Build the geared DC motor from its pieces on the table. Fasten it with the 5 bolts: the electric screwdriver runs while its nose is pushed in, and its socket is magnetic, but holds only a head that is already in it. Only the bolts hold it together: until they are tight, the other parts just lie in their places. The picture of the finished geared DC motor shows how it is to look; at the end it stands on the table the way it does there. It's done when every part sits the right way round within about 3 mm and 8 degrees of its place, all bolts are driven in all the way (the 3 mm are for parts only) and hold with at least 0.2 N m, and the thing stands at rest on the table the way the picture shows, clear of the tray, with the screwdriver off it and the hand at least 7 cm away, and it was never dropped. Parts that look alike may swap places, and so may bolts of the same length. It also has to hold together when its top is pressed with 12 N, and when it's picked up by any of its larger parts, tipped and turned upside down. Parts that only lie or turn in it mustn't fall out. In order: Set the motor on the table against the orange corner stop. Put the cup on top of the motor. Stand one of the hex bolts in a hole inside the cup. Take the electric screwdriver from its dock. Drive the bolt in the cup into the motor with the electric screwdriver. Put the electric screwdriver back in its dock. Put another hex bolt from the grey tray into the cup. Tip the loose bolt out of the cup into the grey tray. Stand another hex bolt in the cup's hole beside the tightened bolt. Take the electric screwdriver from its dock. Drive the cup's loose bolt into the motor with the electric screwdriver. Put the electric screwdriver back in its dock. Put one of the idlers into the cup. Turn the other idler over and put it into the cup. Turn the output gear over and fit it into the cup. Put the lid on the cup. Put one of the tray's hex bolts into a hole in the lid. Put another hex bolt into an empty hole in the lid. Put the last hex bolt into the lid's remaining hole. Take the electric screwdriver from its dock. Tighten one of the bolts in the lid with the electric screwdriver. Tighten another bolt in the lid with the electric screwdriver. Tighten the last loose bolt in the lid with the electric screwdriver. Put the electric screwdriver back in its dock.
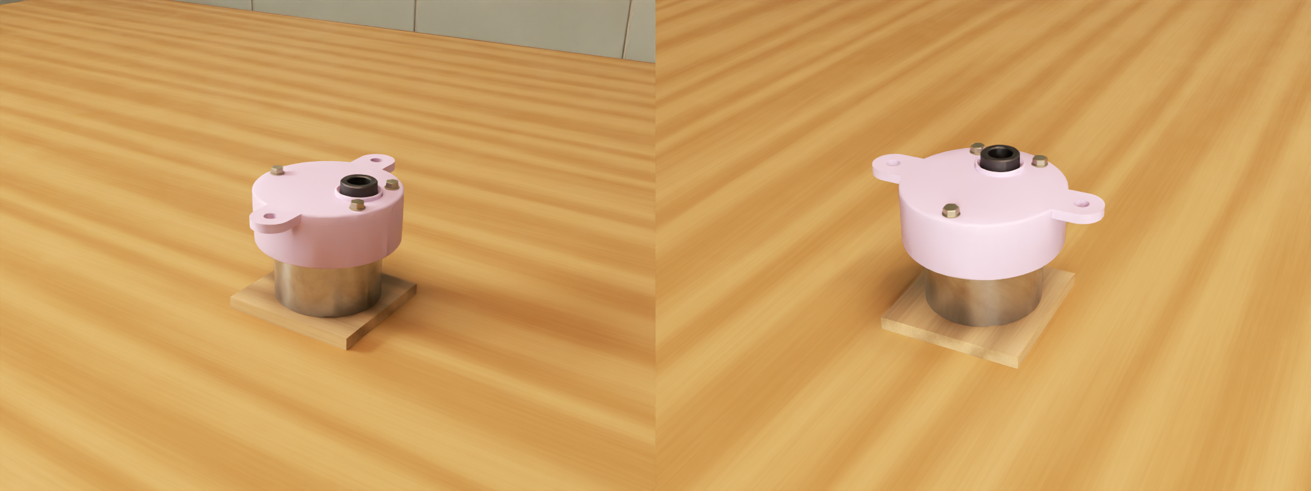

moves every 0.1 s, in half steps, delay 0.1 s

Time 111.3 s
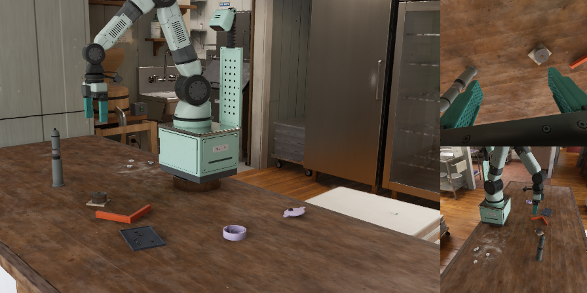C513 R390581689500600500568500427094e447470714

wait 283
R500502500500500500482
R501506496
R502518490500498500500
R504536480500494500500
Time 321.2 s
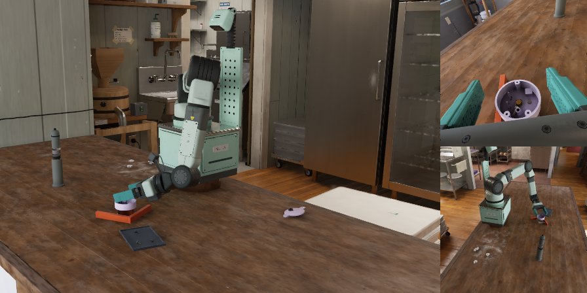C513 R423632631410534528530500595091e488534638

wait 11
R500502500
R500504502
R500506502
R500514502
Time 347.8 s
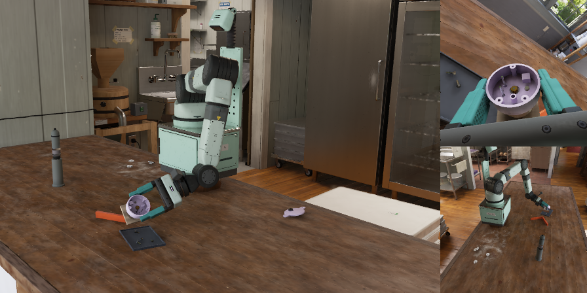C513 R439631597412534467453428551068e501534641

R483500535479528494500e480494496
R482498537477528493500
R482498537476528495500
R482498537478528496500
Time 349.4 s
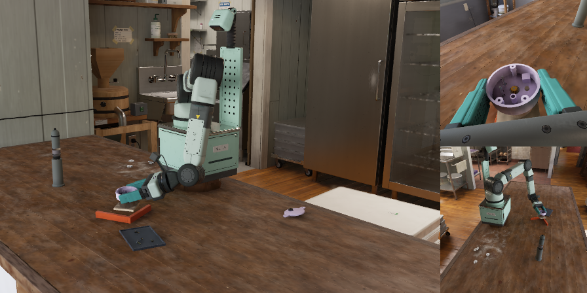C513 R425630627408534518515489598068e490532639

R485510532483524505500
R489526526489518504500
R493540513496510501500
R499540504
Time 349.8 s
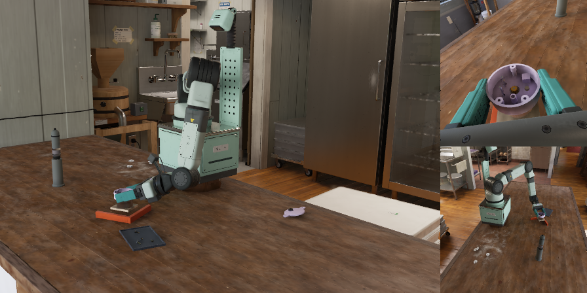C513 R422633632410534527528500596068e488535638

R500528502
R500516500
R500508498
R501504496
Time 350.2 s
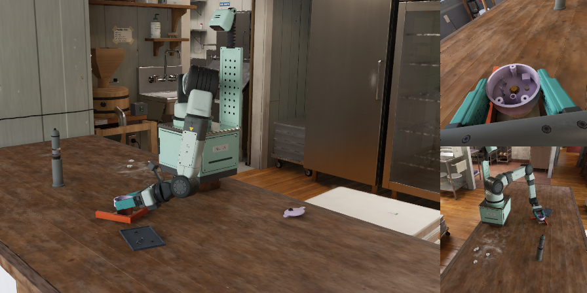C513 R422640633410534528530500595068e487541636

R503504495
R504502493
R503502495
R503500495
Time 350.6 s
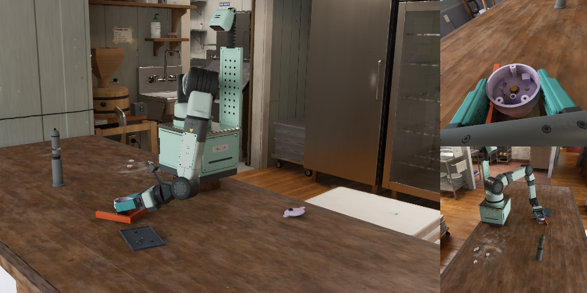C513 R423641632410534528530500596068e487543636

R503500496
hold
R502500498
hold
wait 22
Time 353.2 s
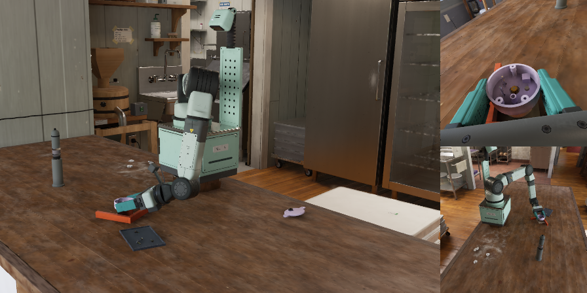C513 R423641631410534528529499596068e487543636

hold
hold
hold
hold
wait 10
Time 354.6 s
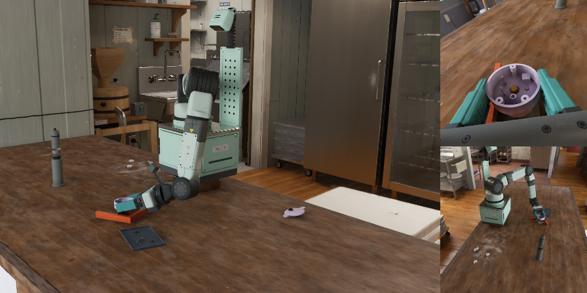C513 R423641631410534528529499596068e487543636

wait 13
R504500499
R507500497
hold
hold
hold
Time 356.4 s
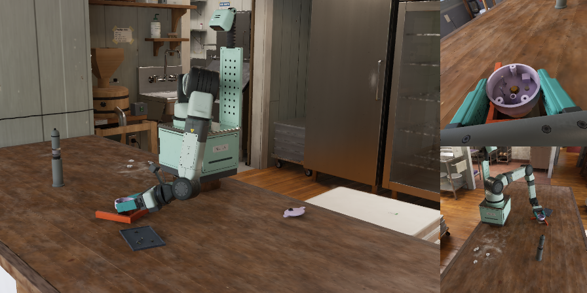C513 R423641631410534528529500596068e487543636

hold
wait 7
R504500499498500500522
hold
hold
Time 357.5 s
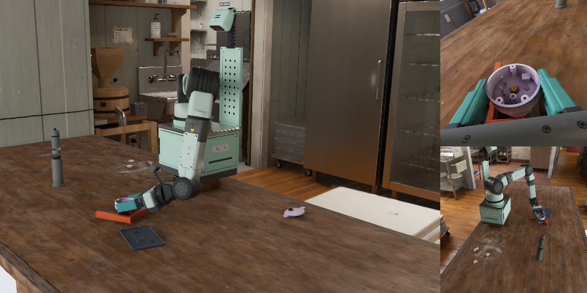C513 R424641631410534527529500596076e488543636

hold
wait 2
R498496500
R498486500
R500474500
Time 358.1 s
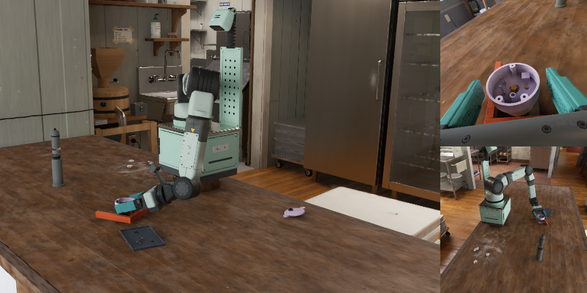C513 R424640631410534528529500596090e488542636

R500468500
R500466500
R500470502
R502476500
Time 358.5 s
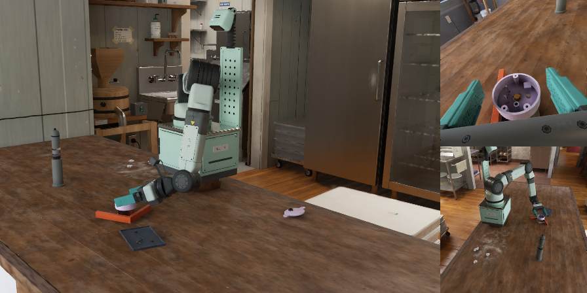C513 R424635631410535527529500596090e488536637

R500484500
hold
hold
hold
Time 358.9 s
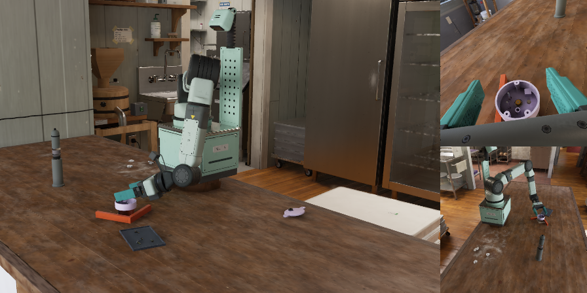C513 R424631631410534528529500596090e488533638

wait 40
R500498500
R500494500
R500488500500502500460
R502478502499512496460
R504470503498522491460
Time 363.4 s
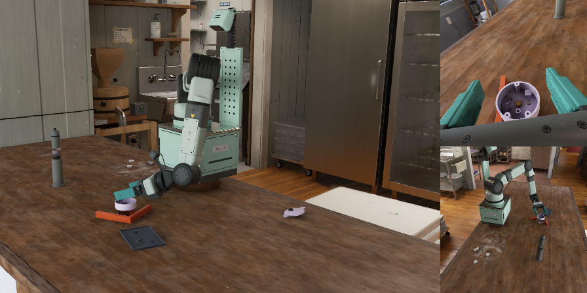C513 R424630631410534528530500595090e488532638

R507466497493536484460
R514470493488548479462
R517474485483552474500
R520480480481552474500
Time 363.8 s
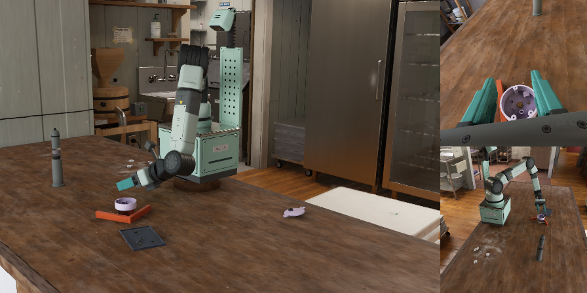C513 R426623630424545546552501585049e478524640

R519484475475552472500
R522490472473548474500
R521488468468548477500
R523490466468546479500
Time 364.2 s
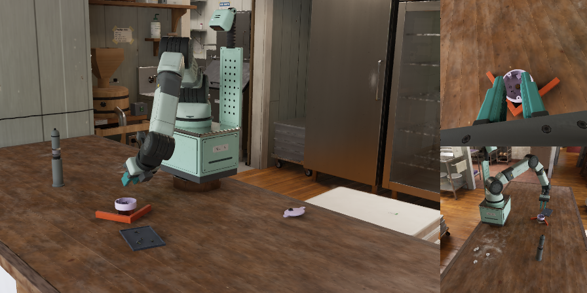C513 R430619625455567559580500561024e465518643

R522492464463548480500
R520494463462546484500
R516492460460548488500
R518494461461546492500
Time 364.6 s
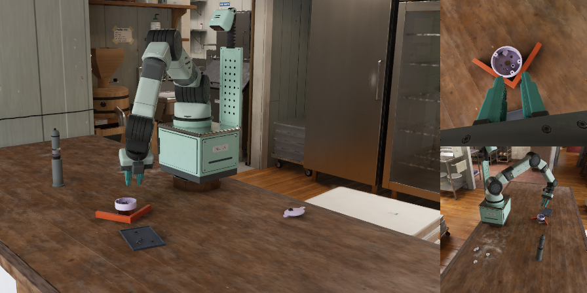C513 R434618618484585550595500530024e456512648

R517494458460548496500
R517492457462548498500
R514490454463550501500
R514492454465552503500
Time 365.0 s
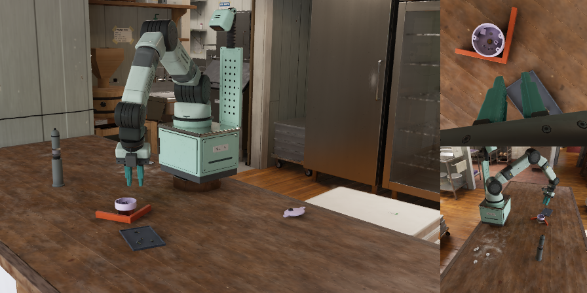C513 R438616609500596526600501496024e452505653

R512494453470554506500
R514494452474556509500
R515496454484558507500
R515498456491558504500
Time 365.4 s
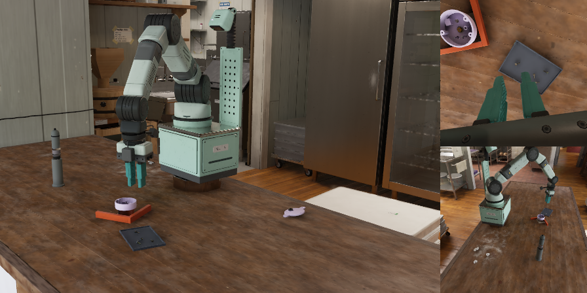C513 R441615599502600504591500458024e455501655

R515506458498558502500
R516514460500556500500
R513522468500552500500
R508526479500544502500
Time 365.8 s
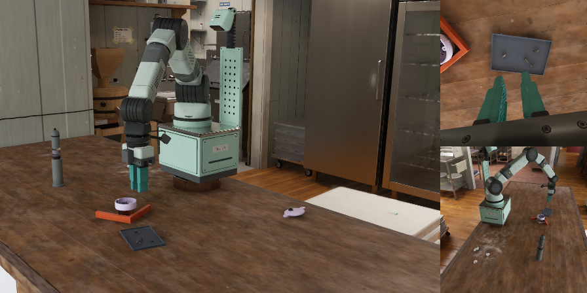C513 R444616590501600500565500424024e461505651

R504524491500530500500
R503520496500518500500
R500514502500508500500
R502508500
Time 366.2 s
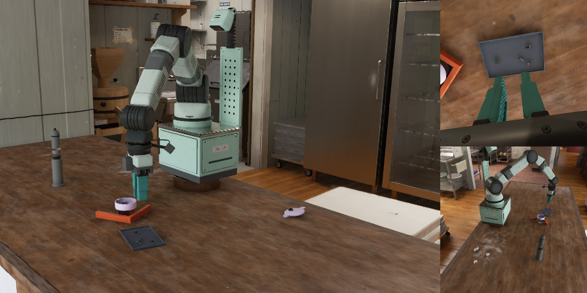C513 R445621587500600500545500411024e464510647

hold
R500502500
hold
hold
hold
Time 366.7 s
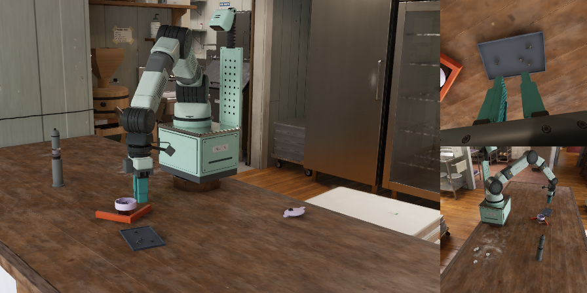C513 R445622587500600500544500410024e464511647

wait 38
R500502500500498500500
R500508498500494500500
R502522498500482500500
R505536497500470500500
R507550497500460500500
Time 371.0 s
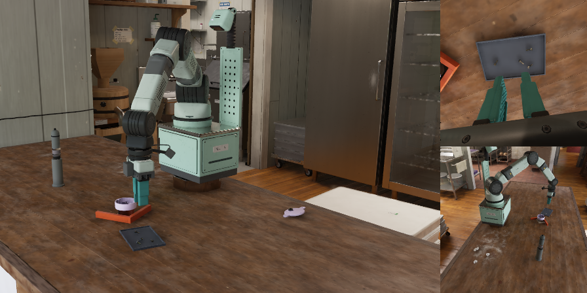C513 R446625587500600500552500415024e464512646

R507560495500454500500
R509564496500450500500
R509562496498452500500
R507554497498456500500
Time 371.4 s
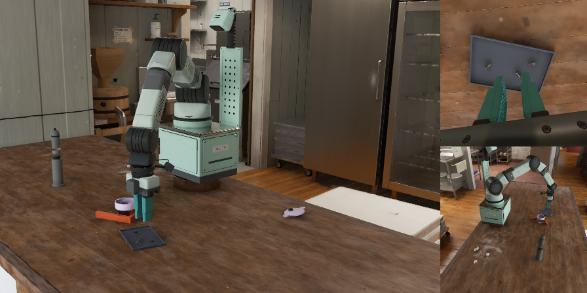C513 R447637586500600500578500437024e461520643

R505546497500464500500
R502534498500474500500
R500526498500484500500
R500516500
